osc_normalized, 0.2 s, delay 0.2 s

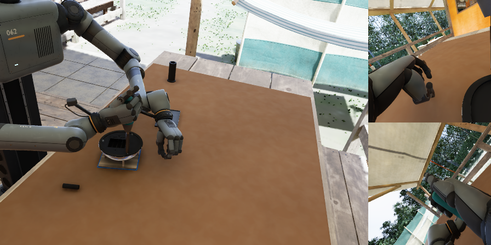R 577 12 1033, -4 95 30, 98 -3 21, 0, tips 70 94 79, 24 39 85, 6 32 77, -12 28 71. L 692 25 812, 21 -43 -88, -86 34 -37, 1, tips 17 -34 108, 25 -59 109, 6 -44 75, -13 -40 67. Base. Camera 1068 -659 1478, -36 76 -55, 87 48 10

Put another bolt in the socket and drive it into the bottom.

[0.000, 0.000, 0.000, 0.000, 0.000, 0.000, 1.00, 0.000, 0.000, 0.000, 0.000, 0.000, 0.000, 0.000, 0.000, 0.000, 0.000, 0.000, 0.000, 0.000, 0.000, 0.000, 0.000, 0.000, 0.000, 0.98, 0.000, 0.000, 0.000, 0.000, 0.000, 0.000, 0.000, 0.000, 0.000, 0.000, 0.000, 0.000, 0.000, 0.000, 0.000]
